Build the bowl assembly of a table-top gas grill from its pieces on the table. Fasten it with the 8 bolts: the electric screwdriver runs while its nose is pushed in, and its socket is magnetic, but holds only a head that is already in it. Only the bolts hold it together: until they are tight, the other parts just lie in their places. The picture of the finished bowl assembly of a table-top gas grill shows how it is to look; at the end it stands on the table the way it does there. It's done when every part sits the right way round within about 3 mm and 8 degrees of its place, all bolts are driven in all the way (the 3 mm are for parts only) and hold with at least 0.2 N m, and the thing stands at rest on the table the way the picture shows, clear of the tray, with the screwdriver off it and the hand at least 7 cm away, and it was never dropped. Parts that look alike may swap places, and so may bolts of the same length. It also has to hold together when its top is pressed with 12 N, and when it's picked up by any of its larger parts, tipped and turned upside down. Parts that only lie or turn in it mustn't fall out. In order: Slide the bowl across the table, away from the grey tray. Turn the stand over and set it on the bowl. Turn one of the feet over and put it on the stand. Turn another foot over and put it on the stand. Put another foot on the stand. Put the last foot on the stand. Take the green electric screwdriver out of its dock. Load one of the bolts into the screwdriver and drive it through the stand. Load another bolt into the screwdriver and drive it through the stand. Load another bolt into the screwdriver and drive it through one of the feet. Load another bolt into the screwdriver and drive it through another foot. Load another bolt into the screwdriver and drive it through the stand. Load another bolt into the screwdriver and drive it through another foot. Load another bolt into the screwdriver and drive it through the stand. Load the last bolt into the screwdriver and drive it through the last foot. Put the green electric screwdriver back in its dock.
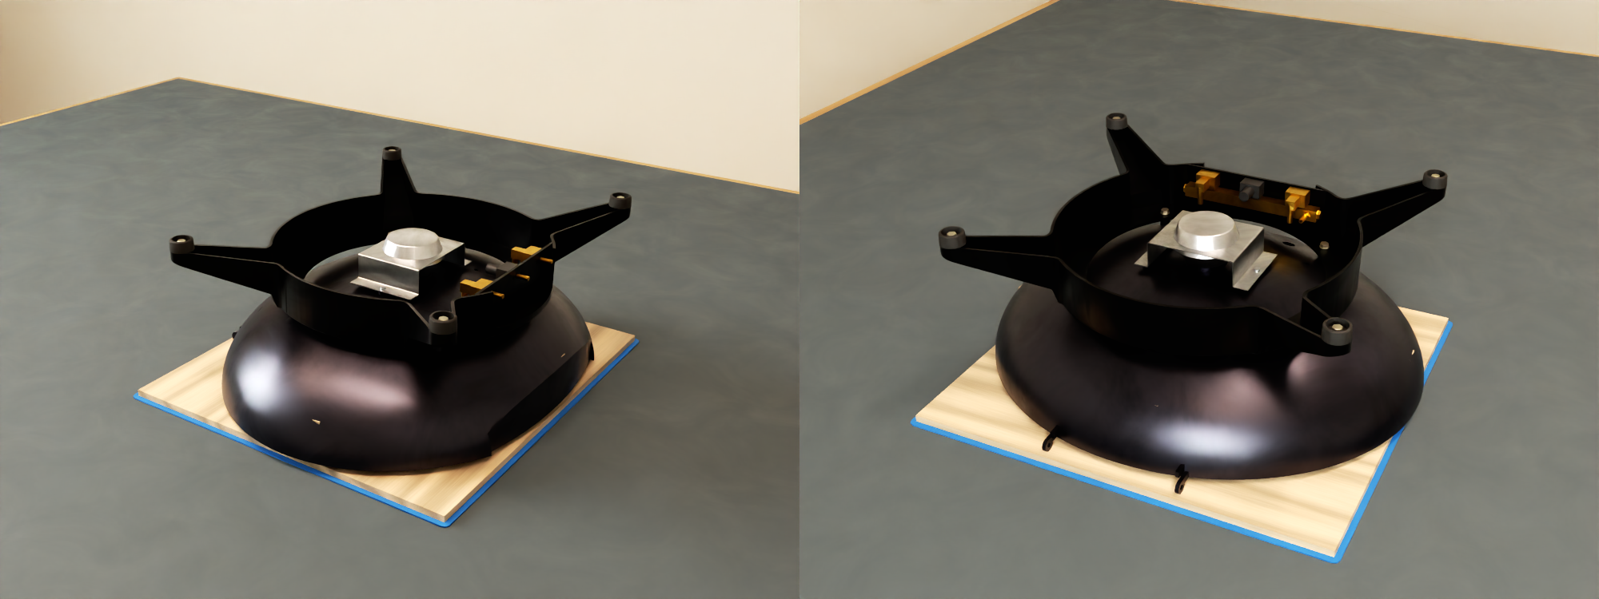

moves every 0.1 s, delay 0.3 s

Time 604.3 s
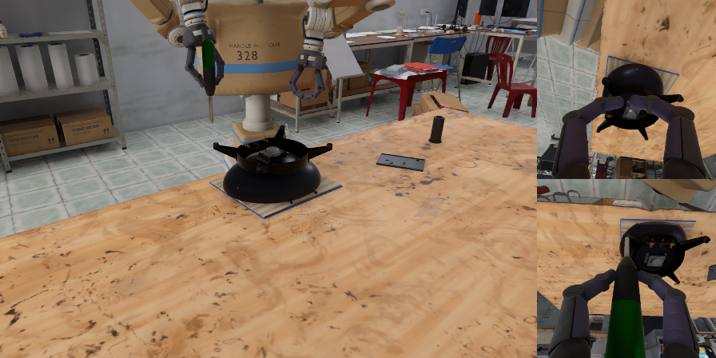C526 R456563527519595475580500560027t500478645i500522646e392489566 L524583558484598485582505442006t500512630i500489631e583507591

L500501506505471500500
L500508507505470500500
L501514507504471500500e491504495
L501522507504471500500e491506493
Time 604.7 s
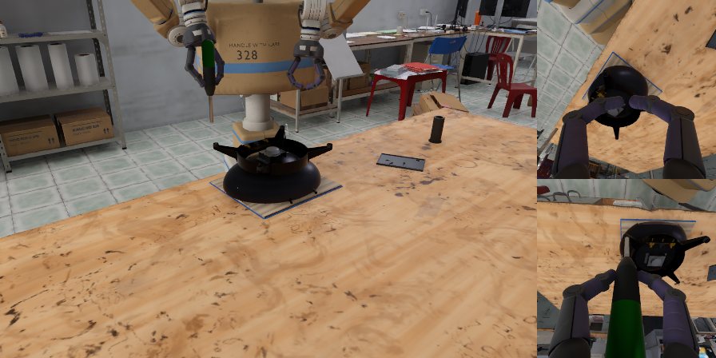C526 R456562527519595475580500560027t500478645i500522646e392489566 L525577560490599487599508485006t500512630i500489631e578497595

L501527506504471500500
L500535506504470500500
L501541506504471500500
L500545506504473500500
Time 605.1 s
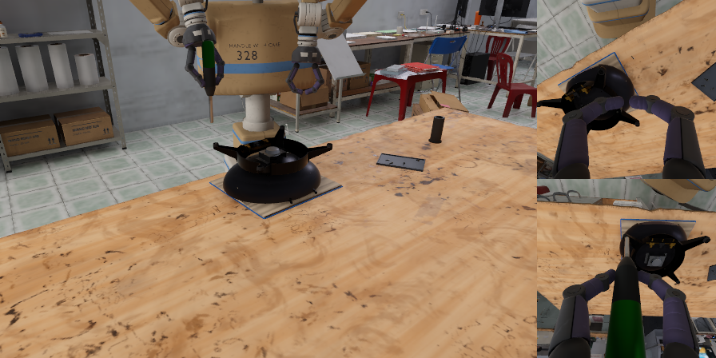C526 R456563527519595475580500560027t500478645i500522646e392489566 L525582562496599490596507527006t500512630i500489631e574498593

L500547506504475500500e493534485
L499548507503479500500
L500549507502482500500
L500545506501487500500
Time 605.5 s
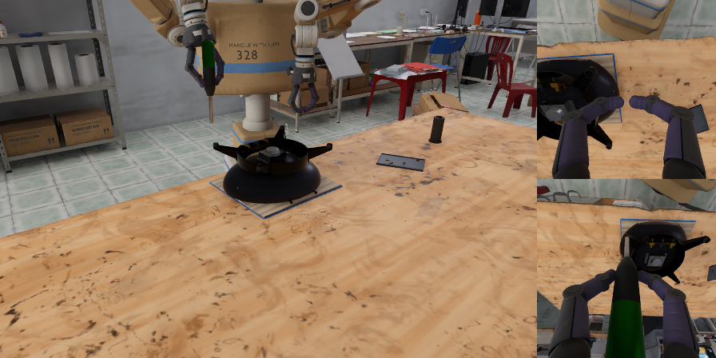C526 R456563527519595475580500560027t500478645i500522646e392489566 L525599564499600496577504563006t500512630i500489631e572509587

L502538503500491500500
L501526502
L501515501
L501505501
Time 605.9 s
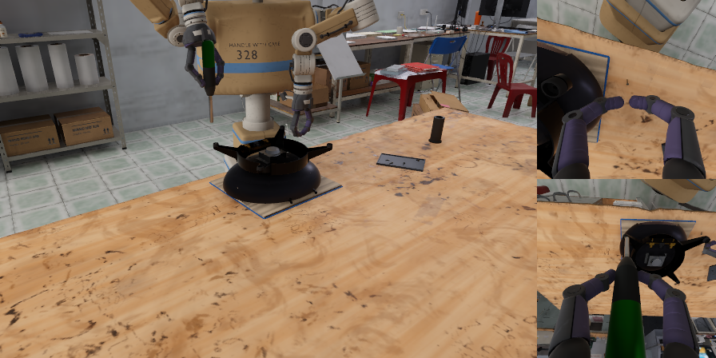C526 R456563527519595475580500560027t500478645i500522646e392488566 L525619566500600500558500581006t500512630i500489631e569524582

L501501501
hold
L501499501500499500500
hold
